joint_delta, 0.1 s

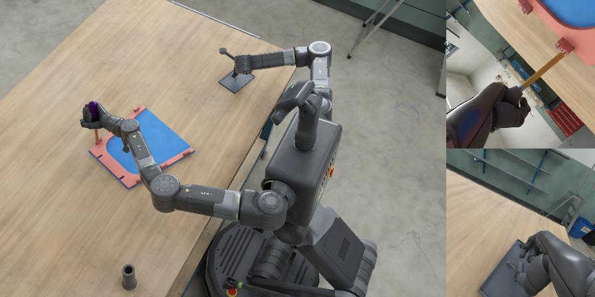R joints 83 76 -88 108 43 -93 133, 465 -508 32, 24 -4 -97, -5 -100 3, 0, tips 17 36 107, 19 58 108, 6 43 74, -10 40 66, -21 39 60. L joints 90 17 -92 57 1 -37 -4, 824 140 161, 83 55 -9, -53 83 16, 0, tips 35 -62 104, 19 -35 71, 5 -34 71, -9 -30 67, -21 -29 65. Torso joints 192. Base. Camera 2 1030 1631, 17 -57 -80, -89 -43 12

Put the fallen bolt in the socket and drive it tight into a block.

R500500500500500500499500t500500499i499500500m500500500r500500500l500500500 L495498500494488503506500t499498499i501492486m500492486r499490484l499490482 B500500500
